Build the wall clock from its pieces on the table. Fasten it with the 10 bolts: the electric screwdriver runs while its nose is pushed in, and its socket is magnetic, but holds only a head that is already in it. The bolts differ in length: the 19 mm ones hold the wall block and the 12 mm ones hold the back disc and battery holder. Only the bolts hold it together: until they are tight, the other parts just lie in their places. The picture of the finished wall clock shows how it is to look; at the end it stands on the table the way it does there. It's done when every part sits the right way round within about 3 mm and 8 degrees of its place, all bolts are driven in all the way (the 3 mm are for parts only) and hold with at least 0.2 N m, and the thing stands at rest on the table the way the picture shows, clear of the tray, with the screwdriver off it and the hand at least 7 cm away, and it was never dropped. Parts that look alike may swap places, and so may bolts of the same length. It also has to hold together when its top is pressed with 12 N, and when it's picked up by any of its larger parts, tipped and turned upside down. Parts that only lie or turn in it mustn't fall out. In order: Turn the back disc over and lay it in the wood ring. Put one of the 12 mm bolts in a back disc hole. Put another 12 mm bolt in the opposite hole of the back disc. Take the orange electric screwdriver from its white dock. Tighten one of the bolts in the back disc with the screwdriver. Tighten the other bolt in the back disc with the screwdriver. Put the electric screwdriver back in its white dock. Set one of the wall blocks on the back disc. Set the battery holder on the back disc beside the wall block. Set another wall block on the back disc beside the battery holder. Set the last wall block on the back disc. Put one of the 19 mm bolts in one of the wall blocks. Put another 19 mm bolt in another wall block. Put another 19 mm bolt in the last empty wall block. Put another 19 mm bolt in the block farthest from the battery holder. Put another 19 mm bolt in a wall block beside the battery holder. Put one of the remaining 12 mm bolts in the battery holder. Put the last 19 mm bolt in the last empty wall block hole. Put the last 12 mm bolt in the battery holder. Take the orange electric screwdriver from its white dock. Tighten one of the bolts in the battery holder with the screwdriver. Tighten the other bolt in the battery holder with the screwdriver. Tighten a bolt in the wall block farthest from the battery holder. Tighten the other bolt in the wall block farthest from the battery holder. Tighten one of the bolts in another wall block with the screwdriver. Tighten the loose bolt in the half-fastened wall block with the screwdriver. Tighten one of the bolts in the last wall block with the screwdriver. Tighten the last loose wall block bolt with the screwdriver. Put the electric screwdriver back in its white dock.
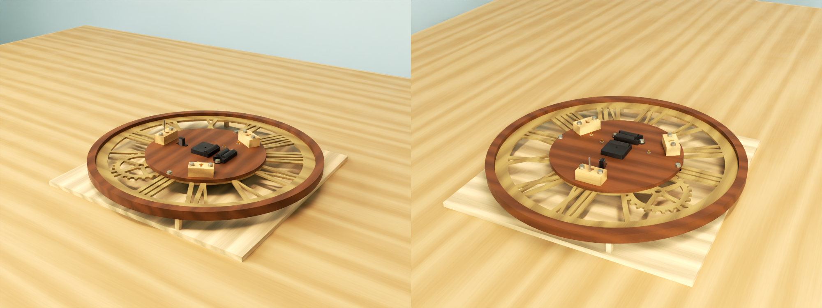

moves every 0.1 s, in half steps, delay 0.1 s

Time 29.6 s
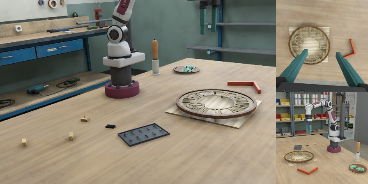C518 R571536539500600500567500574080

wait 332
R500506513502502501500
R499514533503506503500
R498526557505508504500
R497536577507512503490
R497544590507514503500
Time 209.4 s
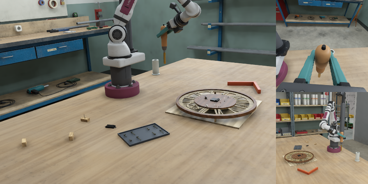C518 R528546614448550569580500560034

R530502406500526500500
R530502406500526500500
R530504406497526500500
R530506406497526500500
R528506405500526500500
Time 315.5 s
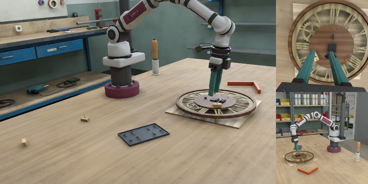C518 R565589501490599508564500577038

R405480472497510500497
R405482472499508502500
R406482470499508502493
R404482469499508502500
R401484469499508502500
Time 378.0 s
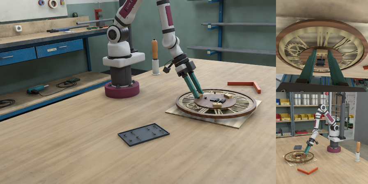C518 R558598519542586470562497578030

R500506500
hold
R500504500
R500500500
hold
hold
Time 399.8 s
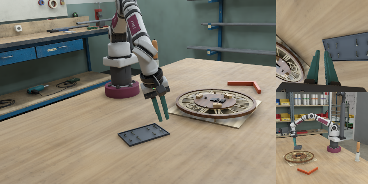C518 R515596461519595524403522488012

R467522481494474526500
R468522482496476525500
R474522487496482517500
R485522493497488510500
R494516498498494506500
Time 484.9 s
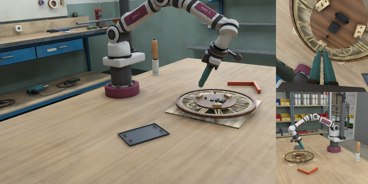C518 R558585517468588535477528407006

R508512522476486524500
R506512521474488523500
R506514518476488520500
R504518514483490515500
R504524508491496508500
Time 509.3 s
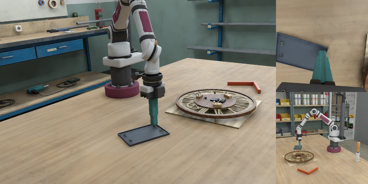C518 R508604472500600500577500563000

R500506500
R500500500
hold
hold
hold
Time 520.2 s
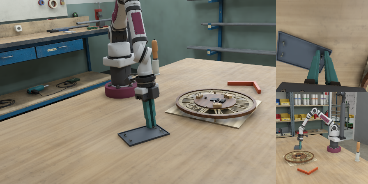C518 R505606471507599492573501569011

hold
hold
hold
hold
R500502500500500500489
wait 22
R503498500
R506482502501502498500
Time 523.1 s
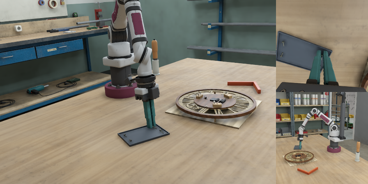C518 R505606471507599492573500569006

R513464503503508497500
R526452506506518492500
R539448509510526488500
R544450510513530484500
R544454510515532484500
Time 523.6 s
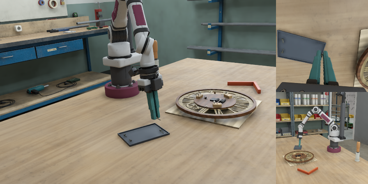C518 R510597472511599494580495560006

R547460509515530484500
R547466512518530484500
R547470512520530485500
R544472512523528485500
R544476512523528485500
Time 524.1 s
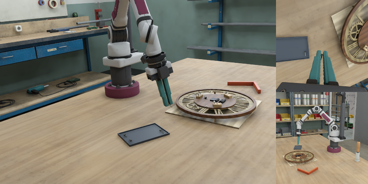C518 R522587475523597504591477533006

R544480512523528485500
R543482514524526486500
R541484513527524486500
R541486513527524486500
R541488513527524486500
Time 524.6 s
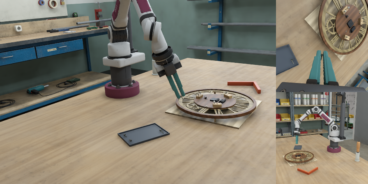C518 R533581478537591517592462504006

R541490513527522489500
R538492513530520488500
R538492513530520488500
R537494515532520490500
R539496516532520490500
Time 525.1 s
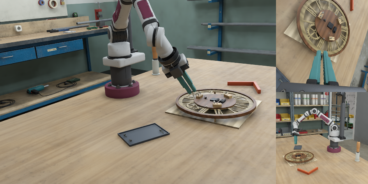C518 R544579482551581530586455475006

R537498515533518491500
R537500515533516491500
R537502515533516491500
R536502513533516491500
R536504513535514492500
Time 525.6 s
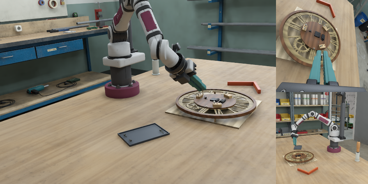C518 R554579486562565543576461449006

R536506513535514495500
R533508514535512495500
R533510514535512492500
R533514514536512493500
R534518515535510495500
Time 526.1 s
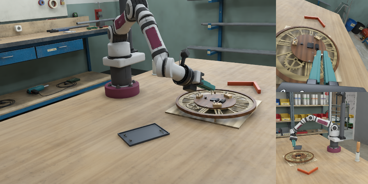C518 R563580489571546554568477430006

R534522515535508495500
R531526512533508494500
R525528510529508495500
R518528507520506498500
R509524505511504499500
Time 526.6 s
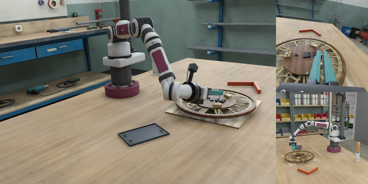C518 R571586493577525559562497422006

R504514501
hold
hold
hold
hold
hold
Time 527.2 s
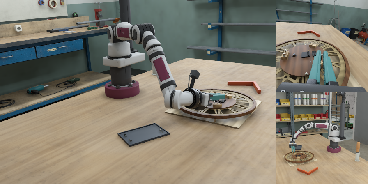C518 R573589493578521559561501420006

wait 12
R497504503
R495506503
hold
hold
hold
hold
hold
hold
R501500498
hold
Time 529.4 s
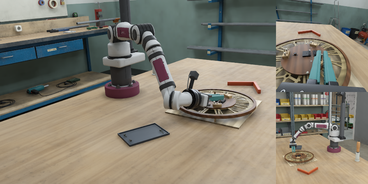C518 R572590494578521559561501420006

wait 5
R498500499
hold
R498500499
hold
hold
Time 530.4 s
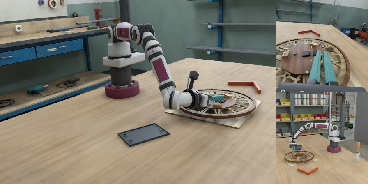C518 R572590493578521559561501420006

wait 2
R500504500
R500506500
R500508500
R500508500
R500500500500500500500
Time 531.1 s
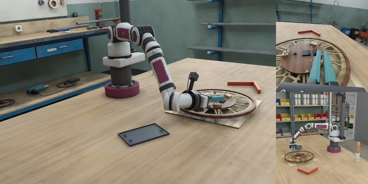C518 R572591493578521559561501420006

hold
hold
hold
hold
hold
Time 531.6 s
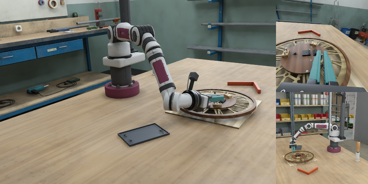C518 R572591493578521559561501420006

R500502500
R500506500
R500508500
hold
R500500500500500500500
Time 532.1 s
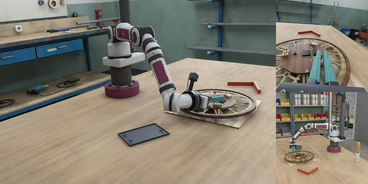C518 R572591493578520560561501420006

hold
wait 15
R500500500500498500500
R500498503497496497500
R500498503495492496500
R500496503495492496500
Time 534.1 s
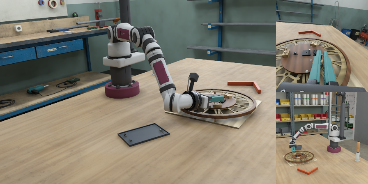C518 R572591493577520560562500421006

R500498503497494497500
R502498501498496499500
hold
R500500500
hold
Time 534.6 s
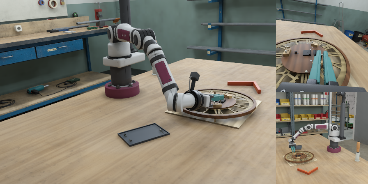C518 R572590494574520564566497425006

hold
R500504500
R500508500
R500510500
R500510500
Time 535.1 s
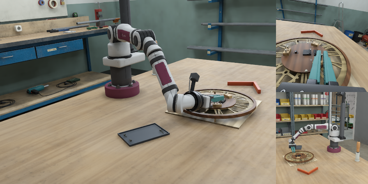C518 R572591494574519564566497425006

R500500500
R500500500499500502500
hold
hold
hold
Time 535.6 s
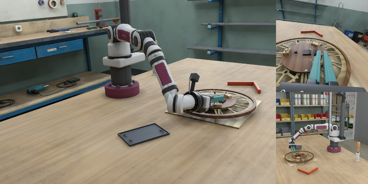C518 R572591494574519564566497425006

hold
hold
hold
hold
hold
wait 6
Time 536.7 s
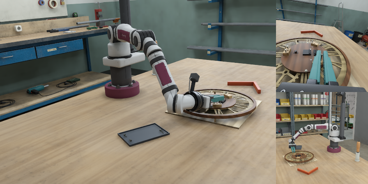C518 R572591494574519564566497425006

hold
hold
R500498500498498499500
R500496500495494496500
R500496500495492496500
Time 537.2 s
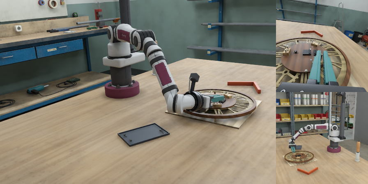C518 R572591494574520564566496425006

hold
hold
hold
hold
R500502500
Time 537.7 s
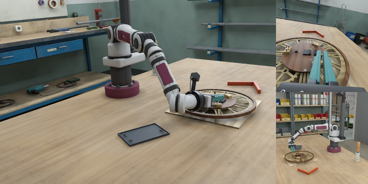C518 R572590493572520566568494427006

R500506500
R499508502
R500508500
R500508500
hold
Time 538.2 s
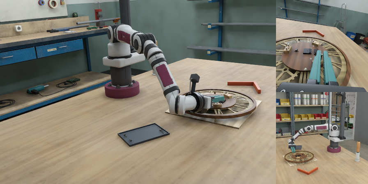C518 R572592494572520566568494427006

hold
hold
hold
R500500500500500500514
R500500500500500500504
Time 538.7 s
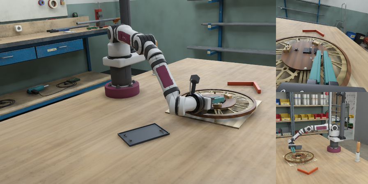C518 R572592494572520566568494427006

hold
hold
hold
hold
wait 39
R500496500
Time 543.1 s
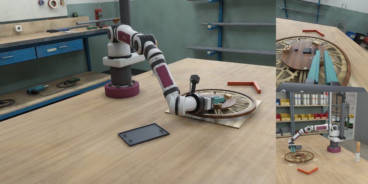C518 R572592494572520566568494427010

R498480499
R492464494496498502500
R469460488486490504500
R446464484477484507500
R434472480471480507500
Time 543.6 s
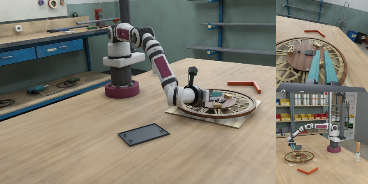C518 R567586492569526568571490431010

R431482478470478509503
R430490475470476509500
R430492475468476510495
R428496475468476510500
R425500475468478510500
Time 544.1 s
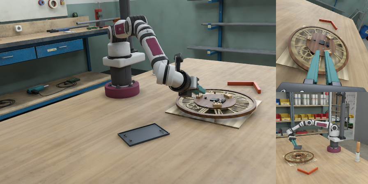C518 R550581486553550569584479450009

R425504475468478510500
R426504474468476510500
R427506472468476510500
R426508471468478510500
R427512469468478510503
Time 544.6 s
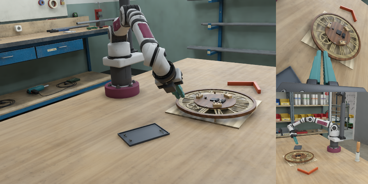C518 R530582479536572560593475474005

R427514469467476509494
R427514469468476510500
R424514470468478510500
R425518468468478510500
R427520467467478509500
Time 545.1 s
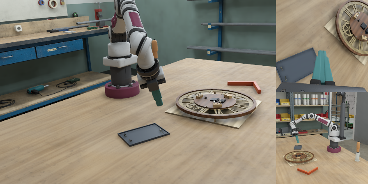C518 R511586471520588542598479499000

R428522465466478511500
R430526466467478512500
R428530468468478510500
R430532469468478510500
R433534469468480510500
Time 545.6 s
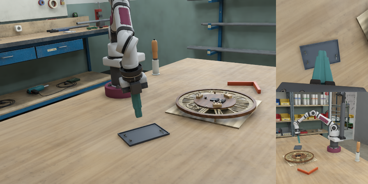C518 R493593462506598518597489523000

R443536472472482509500
R459532477479488506500
R476526486486492504500
R488516493
hold
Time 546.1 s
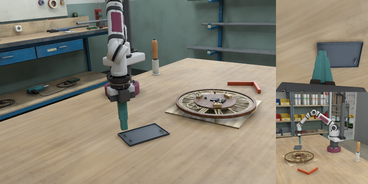C518 R482601457500600500594500535000

hold
hold
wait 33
R499504502
R499508502
R499508502
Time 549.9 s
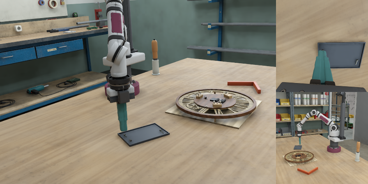C518 R481601457500600500594500535000

R498508499
R498508499
R499508502
R499508502
R500510500
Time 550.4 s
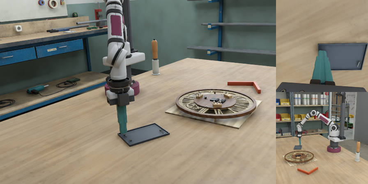C518 R481603457500600500594500535000

R500510500
R500508500
R500500500
hold
hold
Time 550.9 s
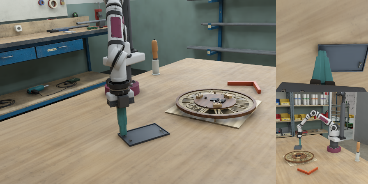C518 R481605457500600500594500535000

hold
hold
hold
R503500503
R507502503
R510502503
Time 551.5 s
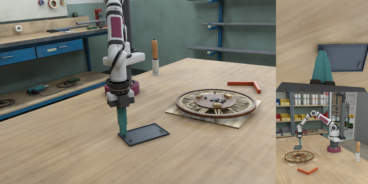C518 R481605457500600500594500535000

R510502503
R510502503
R510502503
R509502502
hold
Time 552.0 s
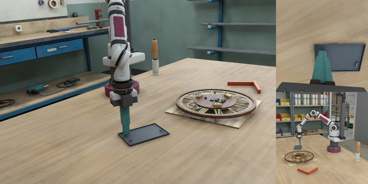C518 R484605458500600500594500535000

hold
hold
hold
hold
hold
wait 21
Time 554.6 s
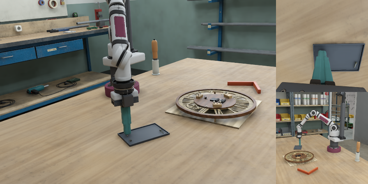C518 R484605458500600500594500535000

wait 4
R500498500
R501482498500502500500
R501470498501506496500
R503472500503516490500
R504482501503526484500
R504490501505530481500
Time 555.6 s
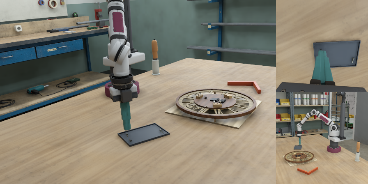C518 R485600458503600500595497530000

R503494503505532481500
R505496504506532479500
R506498502506532479500
R504498501506530479500
R504498501506530479500
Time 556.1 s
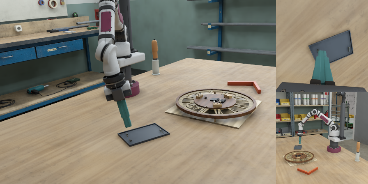C518 R486598459521598502598479501000

R504496501506532479500
R504496501506532479514
R503496500506532479506
R504498501508530478500
R504498501508530478500
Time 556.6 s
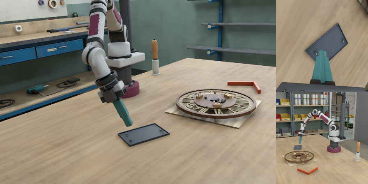C518 R487598459538592498589463472002

R504498501509530479500
R503496500509532479500
R501496498509532479505
R503496500509530479500
R503498500509530479500
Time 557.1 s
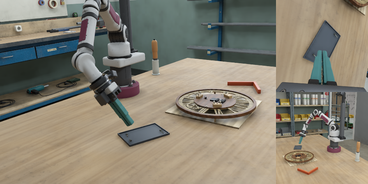C518 R488597459554584492568451446002

R504498498509530479500
R503498500509530479500
R501496498509530479500
R501496498511530480504
R501496498511530480500
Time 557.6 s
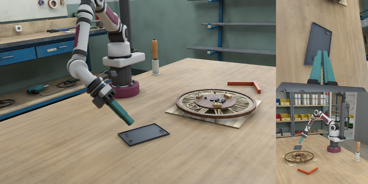C518 R488596459565574482541446427004

R501498498511530480500
R501498498511530480500
R501498498511530480500
R501498498511530480500
R498498499511532480503
